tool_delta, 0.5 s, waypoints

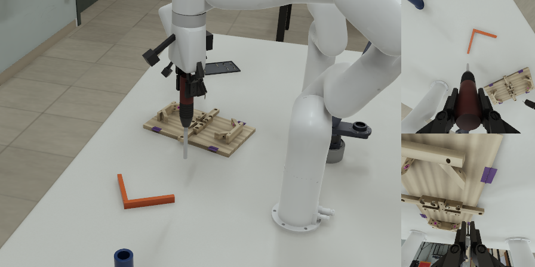R 28 789 1616, 39 88 -26, 38 11 92, 6. L -10 560 1167, 0 100 0, -50 0 87, 34. Camera 896, 2 51 86, 100 -4 0

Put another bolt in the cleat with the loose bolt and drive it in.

R507471527494502521494 L500500499501500500466
